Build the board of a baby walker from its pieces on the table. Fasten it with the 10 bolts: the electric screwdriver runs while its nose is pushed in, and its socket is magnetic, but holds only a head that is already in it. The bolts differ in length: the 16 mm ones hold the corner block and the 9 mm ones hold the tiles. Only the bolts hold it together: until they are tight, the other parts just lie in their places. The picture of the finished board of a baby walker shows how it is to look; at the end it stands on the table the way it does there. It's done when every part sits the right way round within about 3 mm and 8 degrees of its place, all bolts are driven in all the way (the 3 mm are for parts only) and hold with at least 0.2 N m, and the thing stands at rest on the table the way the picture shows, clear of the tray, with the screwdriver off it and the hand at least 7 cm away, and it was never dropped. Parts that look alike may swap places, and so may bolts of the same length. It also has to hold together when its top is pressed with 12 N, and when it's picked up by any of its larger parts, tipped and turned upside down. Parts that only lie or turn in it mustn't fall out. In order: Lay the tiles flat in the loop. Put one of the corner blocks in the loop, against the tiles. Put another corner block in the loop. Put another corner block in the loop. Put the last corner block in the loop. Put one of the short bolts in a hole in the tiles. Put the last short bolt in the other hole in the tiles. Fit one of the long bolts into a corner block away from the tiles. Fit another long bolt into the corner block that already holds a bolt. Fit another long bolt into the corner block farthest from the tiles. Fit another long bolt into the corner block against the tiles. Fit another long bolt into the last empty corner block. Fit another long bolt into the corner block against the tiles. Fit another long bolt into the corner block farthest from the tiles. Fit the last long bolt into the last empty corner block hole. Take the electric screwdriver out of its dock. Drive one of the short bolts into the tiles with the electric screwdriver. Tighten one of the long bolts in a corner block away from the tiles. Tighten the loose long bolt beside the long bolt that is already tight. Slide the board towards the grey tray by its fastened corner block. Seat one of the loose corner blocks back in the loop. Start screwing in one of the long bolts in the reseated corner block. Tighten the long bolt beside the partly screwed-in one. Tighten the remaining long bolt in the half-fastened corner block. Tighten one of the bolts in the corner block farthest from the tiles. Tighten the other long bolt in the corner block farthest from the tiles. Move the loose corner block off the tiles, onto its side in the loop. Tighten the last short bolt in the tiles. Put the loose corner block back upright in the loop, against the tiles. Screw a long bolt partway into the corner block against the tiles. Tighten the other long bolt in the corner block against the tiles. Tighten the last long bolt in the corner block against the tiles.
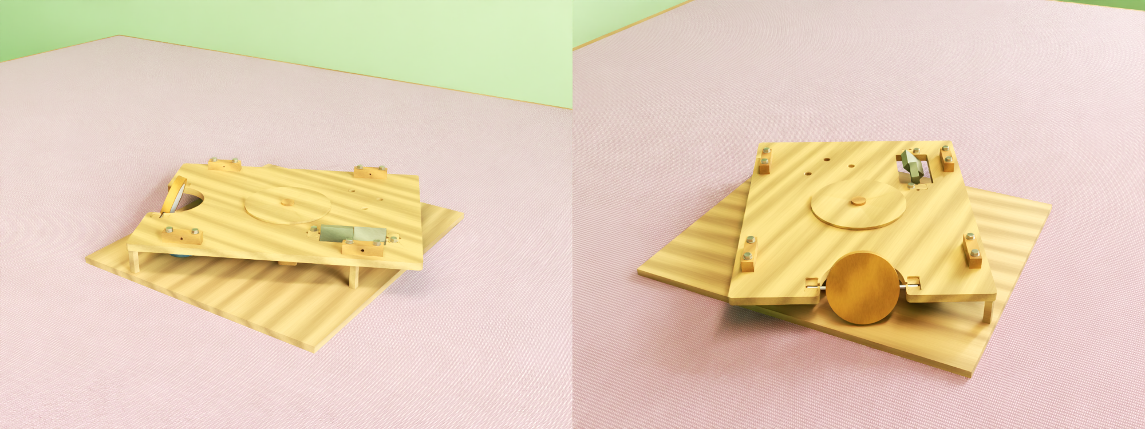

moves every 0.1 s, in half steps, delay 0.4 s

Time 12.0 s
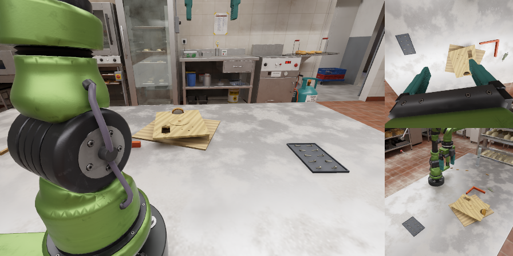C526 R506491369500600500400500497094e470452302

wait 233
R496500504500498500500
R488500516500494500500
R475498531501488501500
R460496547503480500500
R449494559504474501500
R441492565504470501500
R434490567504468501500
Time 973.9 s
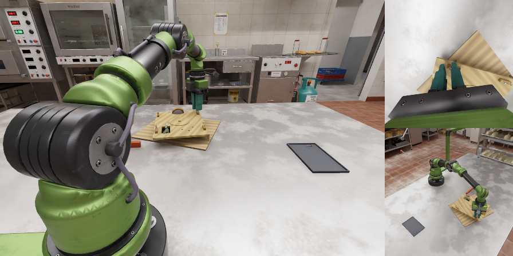C526 R499570436500600500557500418016e482502360

hold
hold
R499500501500500500503
hold
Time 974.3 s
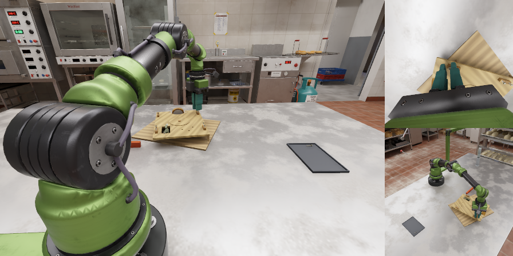C526 R500569436500600500557500418013e482502360

hold
R499500499500500500497
R499500499500500500497
hold
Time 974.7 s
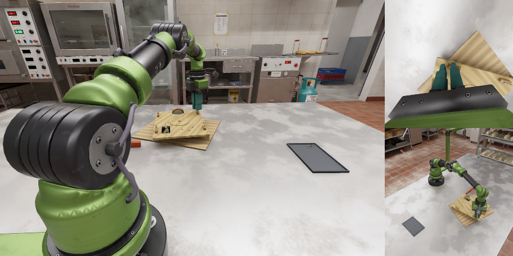C526 R499569436500600500557500418013e482502360

hold
R501500501500500500497
hold
R501500499
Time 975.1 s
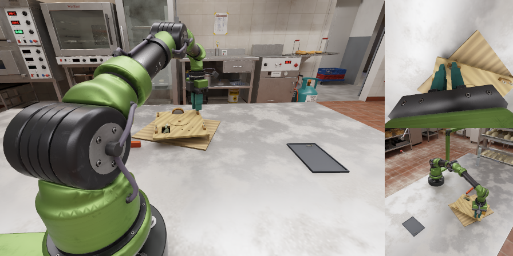C526 R499569436500600500557500418015e482502360

R501500499500500500496
R500500500500500500508
R499500501500500500497
hold
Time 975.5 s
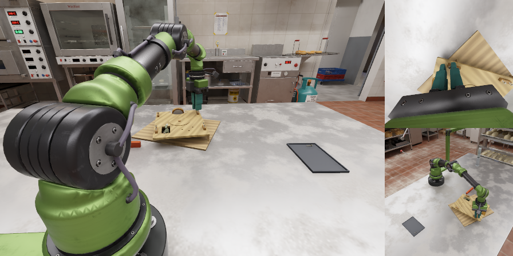C526 R499569436500600500557500418013e482502360

hold
R500500500500500500497
R500500500500500500497
hold
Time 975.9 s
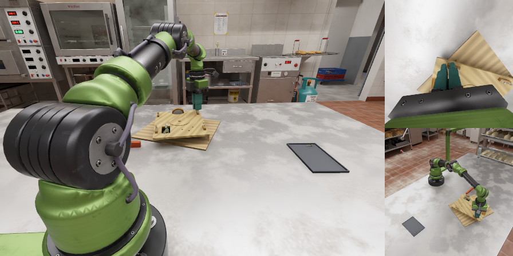C526 R499569436500600500557500418008e482502360

hold
R499500501500500500508
hold
hold
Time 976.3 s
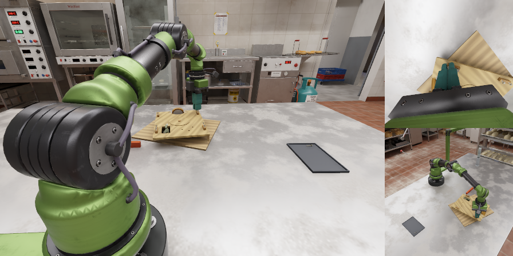C526 R499569436500600500557500418005e482502360

hold
hold
hold
hold
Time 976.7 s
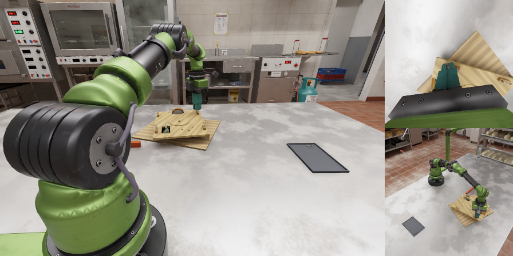C526 R499569436501600500557499418005e482502360

hold
hold
hold
hold
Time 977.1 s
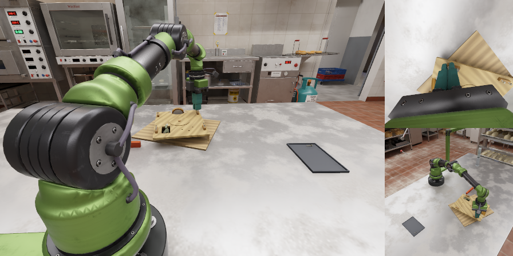C526 R499569436501600500557499418005e482502360

R500500500501500501507
R500502500
hold
R500504500500514500500
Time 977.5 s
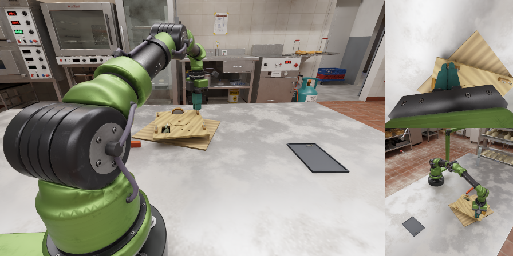C526 R499569436501600500557499418005e482502360

R500504500500536500500
R500504500500564500500
R500504500500592500500
R500504500500606500500
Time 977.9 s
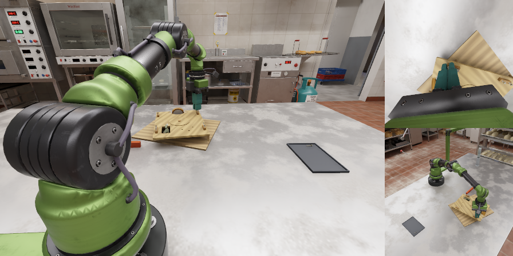C526 R499569436500600500556500417005e482502360

R500504500500610500500
R500504500500612500500
R500504500501612501500
R499504501501612501500
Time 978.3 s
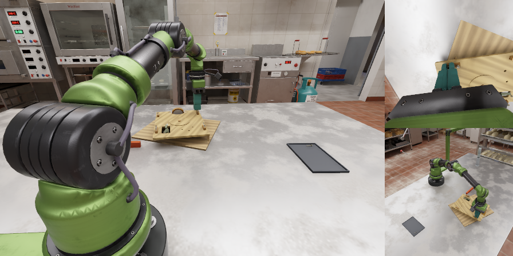C526 R500569435500600500507500400005e481502360

R499502501500612500500
R499502501500610500500
R499504501501610501500
R499504501501610501500
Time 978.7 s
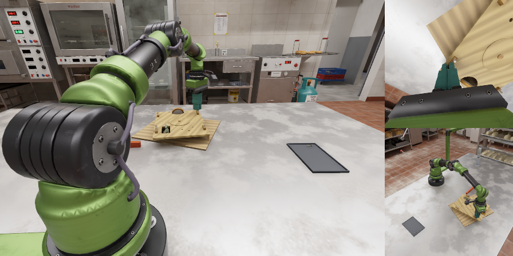C526 R500569435500600500433501426005e479502361

R499504501500612500500
R499504501500612500500
R500504500500610500500
R501504501501610501500
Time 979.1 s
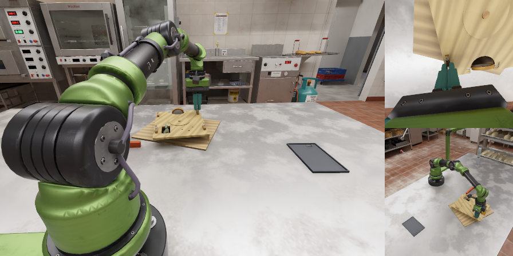C526 R500569435500600500400500498005e477502361

R501504501500612500500
R501504501501612499500
R501502501501612499500
R500502503500610500500
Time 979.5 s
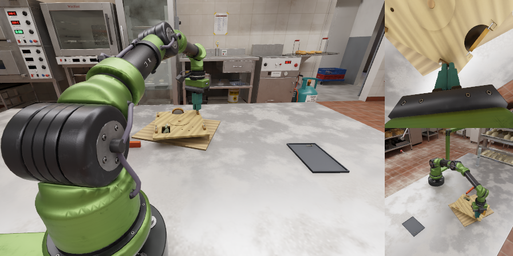C526 R500569435500600499429500571005e476503362

R500502503500610500500
R500502503500610497500
R500502503501612499500
R500502503501612499500
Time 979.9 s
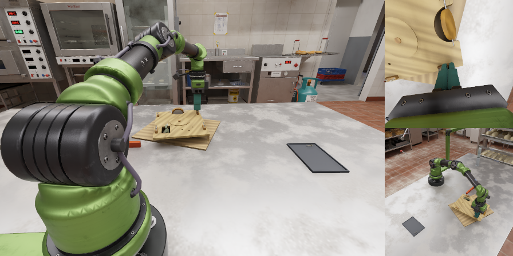C526 R500569435499600500503500600005e474504362

R500502503501612499500
R500504503500610500500
R500504503500610500500e486514506
R501504501501612499500
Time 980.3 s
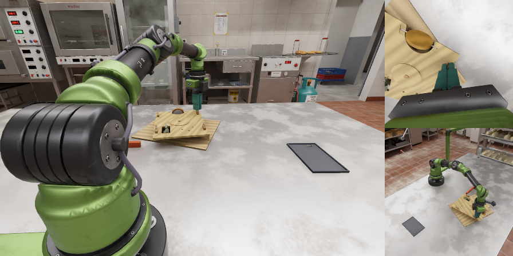C526 R500569435500600500575500567005e472505363

R501504501501612499500
R503504503501596499500
R503504503499574499500
R503504503500546500500
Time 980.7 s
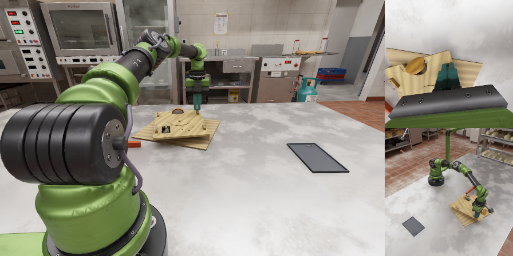C526 R499569435499600500600500492005e470507364

R504504501501520499500
hold
hold
hold
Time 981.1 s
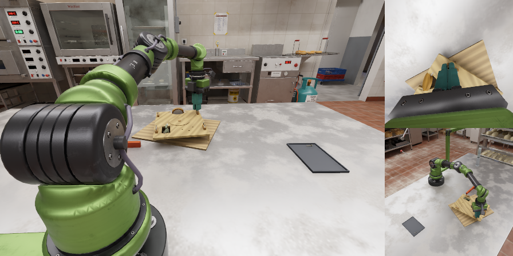C526 R499569435500600500579500438005e468509364

R504504501501500499514
R504504501501500499504
hold
hold
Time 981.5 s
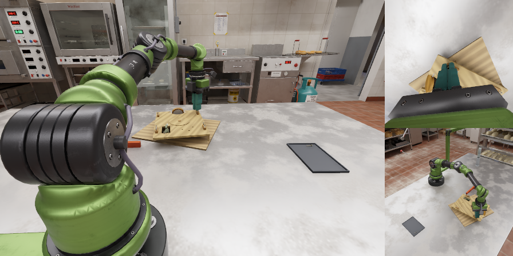C526 R499569435500600500573500431005e468509364

hold
hold
hold
hold
R500500500
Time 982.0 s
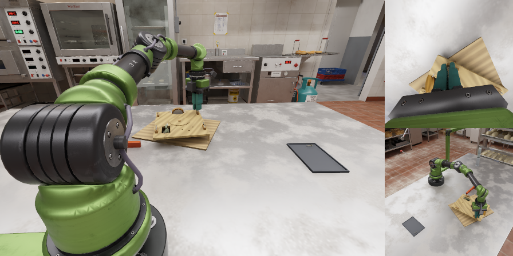C526 R500569436500600500573500431008e468508364

hold
hold
hold
hold
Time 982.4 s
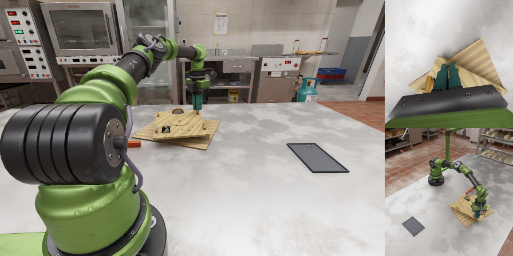C526 R500570436500600500573500431008e468509365

hold
hold
hold
hold
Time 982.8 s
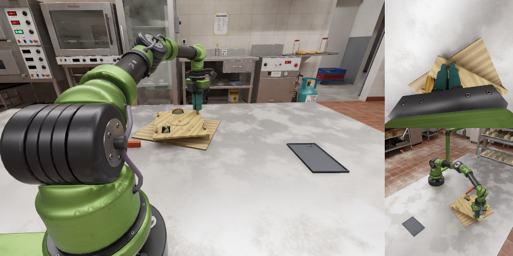C526 R500570436500600500573500431008e468508365

hold
hold
hold
hold
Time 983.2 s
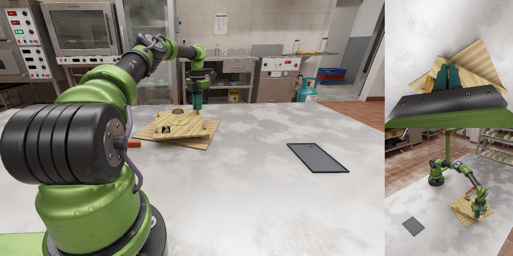C526 R500570436500600500573500431008e468508364

hold
hold
hold
hold
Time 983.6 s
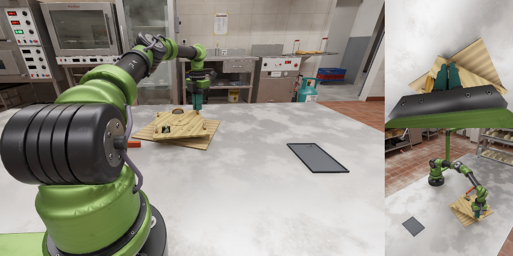C526 R500570436500600500573500431008e468508364

hold
hold
hold
hold
hold
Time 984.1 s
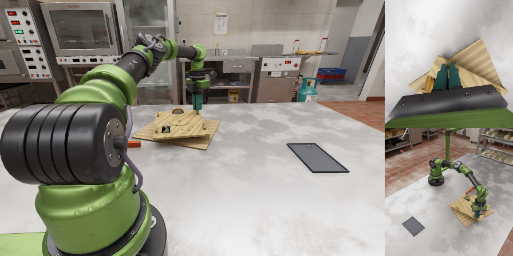C526 R500570436500600500573500431008e468508364

hold
hold
hold
hold
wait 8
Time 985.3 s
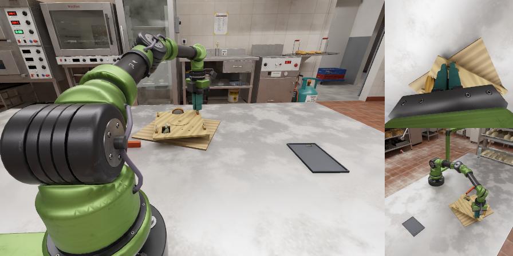C526 R500570436500600500573500431008e468508364

hold
hold
hold
hold
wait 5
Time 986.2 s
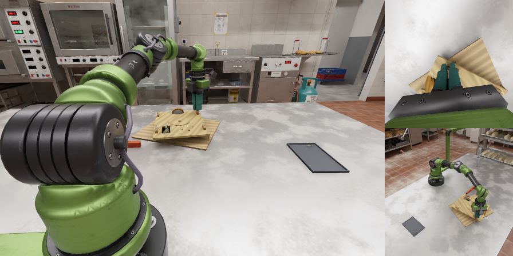C526 R500570436500600500573500431008e468508364

hold
hold
hold
hold
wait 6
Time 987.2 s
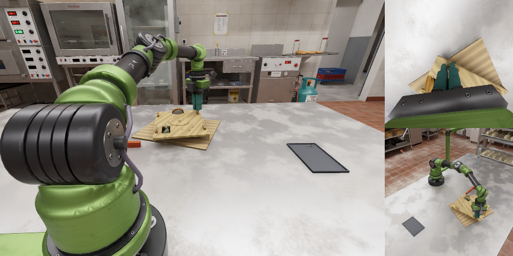C526 R500570436500600500573500431008e468508364

hold
hold
hold
hold
hold
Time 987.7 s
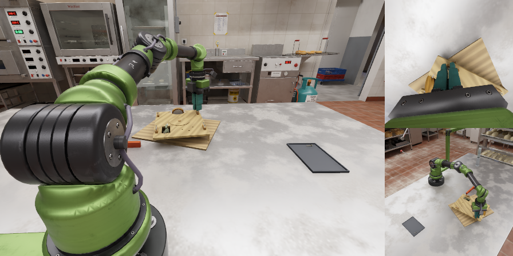C526 R500570436500600500573500431008e468508364

hold
hold
hold
hold
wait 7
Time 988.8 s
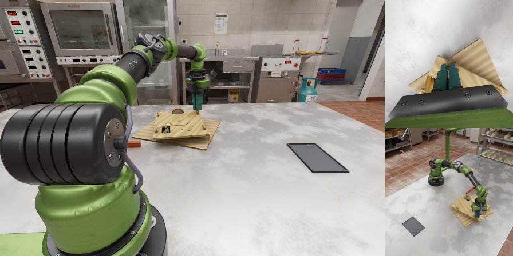C526 R500570436500600500573500431008e468508364

hold
hold
hold
hold
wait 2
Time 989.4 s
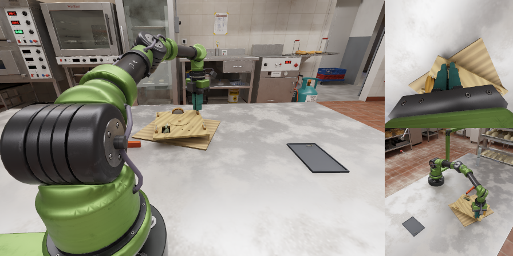C526 R500570436500600500573500431008e468508364

hold
hold
hold
hold
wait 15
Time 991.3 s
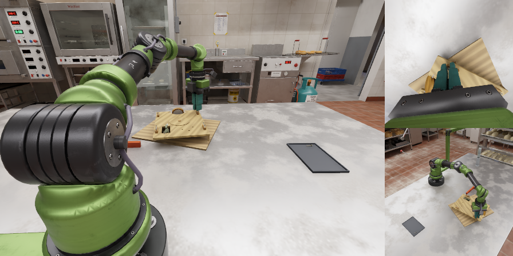C526 R500570436500600500573500431008e468508364

hold
hold
hold
hold
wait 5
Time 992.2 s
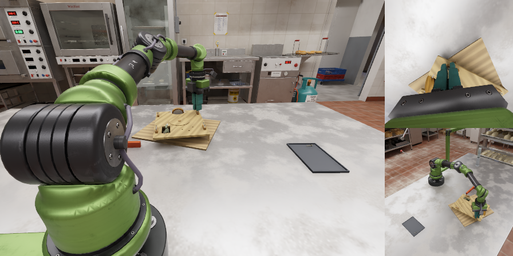C526 R500570436500600500573500431008e468508364

hold
hold
hold
hold
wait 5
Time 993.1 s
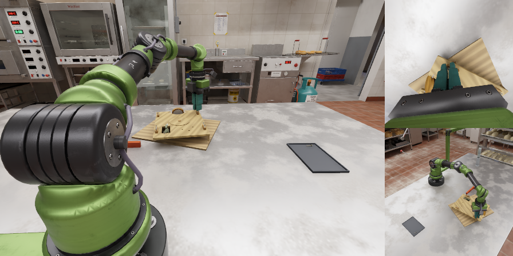C526 R500570436500600500573500431008e468508364

R500496500
R500488500
R504476496500502500500
R511466488500504500528
R524462473500506500500
R541460458500510500500
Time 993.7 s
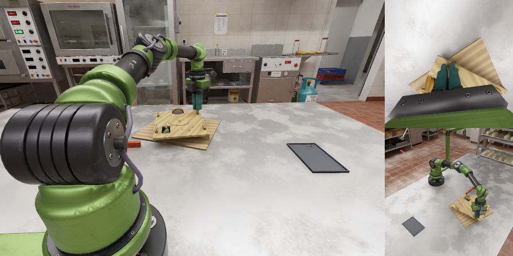C526 R500569436500600500573500431008e468508364

R554464444500514500500
R559472435500516500500
R563478428499516501500
R567480423497518500500
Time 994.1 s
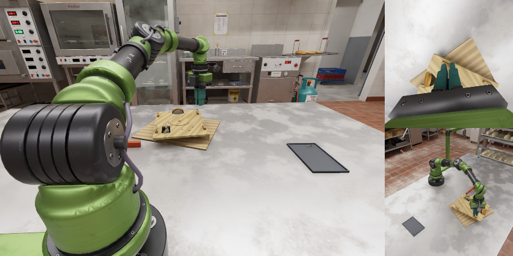C526 R504562432500600501570500429008e467504363

R567482420499520499500
R566486422500522500500
R569490425500522500500
R573492426499522499500
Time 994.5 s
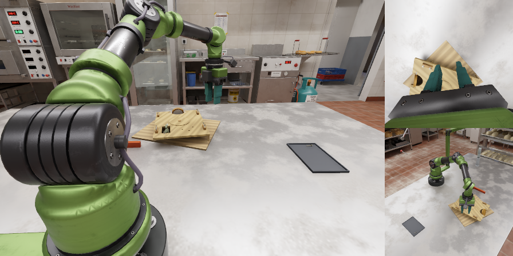C526 R517556417500600501561501421036e466493359

R576498431499522499500
R578504438499522501500
R581508447499522501500
R586510453500520500500
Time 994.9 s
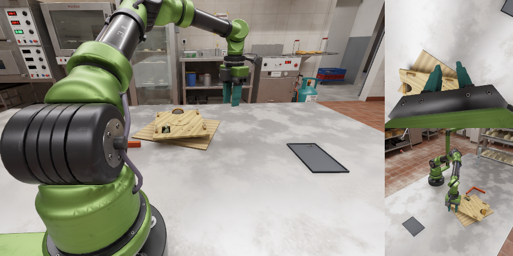C526 R531553401500600501548501412036e469486354

R589516459501520499500
R592522462500520500500
R593528466499518499500
R595532470499518499500
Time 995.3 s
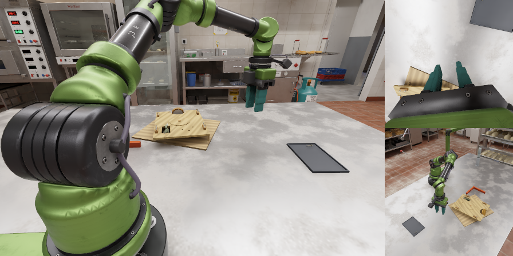C526 R548554389500600500533500406036e478486353

R589542473501516499500
R582552475501514499500
R571558478501512499500
R561558483501510499500
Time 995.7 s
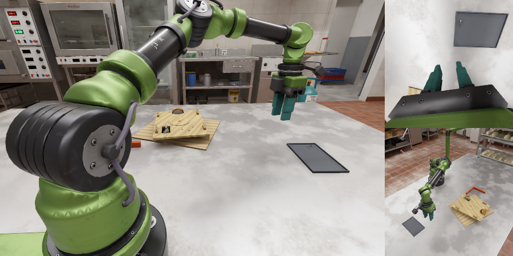C526 R568559381500600500520500402036e494494352

R546546488501508499500
R529532492
R515518498500502500500
hold
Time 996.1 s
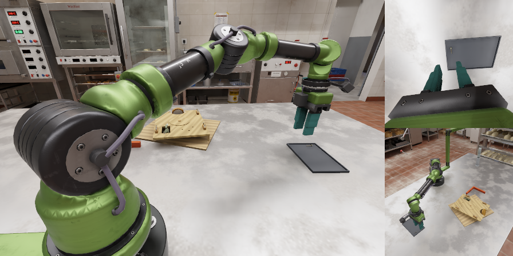C526 R585570375500600500509500400036e512507346

hold
hold
hold
hold
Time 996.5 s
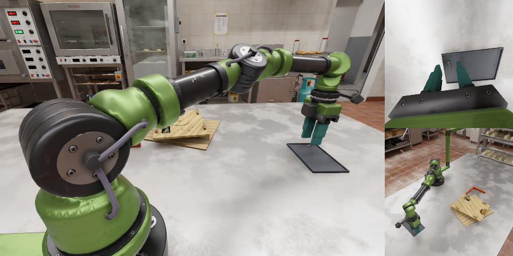C526 R590576374500600500506500400036e520516341

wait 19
R500500500501500499497
R501502499506500500500
R500504497507500501500
R500506497513500501500
R501508501516500501497
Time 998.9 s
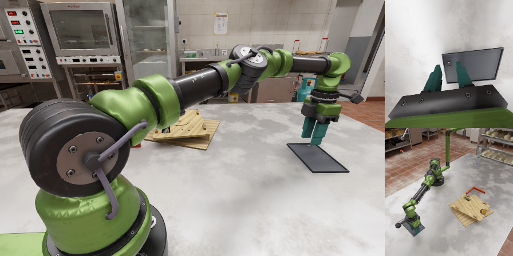C526 R590576374500600500506500400036e520516341

R503508500516500501500
R503504500511500499497
R501502499506500500500
R500500500501500501497
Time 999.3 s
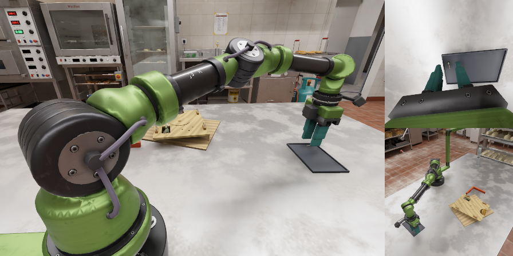C526 R590577374500600507506507400030e518513342

R501500499500500500500
R500500500500500500497
hold
R500500500500500500497
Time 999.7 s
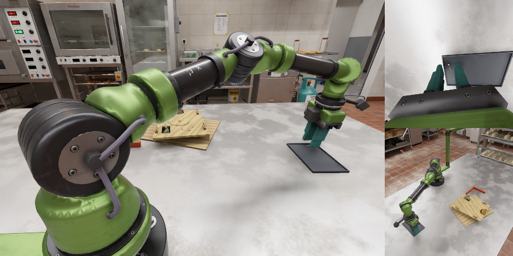C526 R591578374499599514506514401024e518511342

R500502500
R499506499500500500497
R499508499
R497508500500500500497
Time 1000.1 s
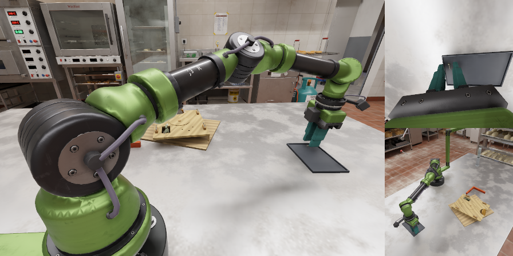C526 R591578374499599514506514401018e518511341

R497508500
R497510500
R497510500
R497508500
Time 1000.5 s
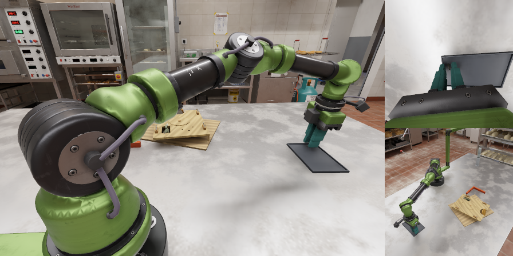C526 R591579373499599514506514401012e518511342

R500500500
hold
hold
hold
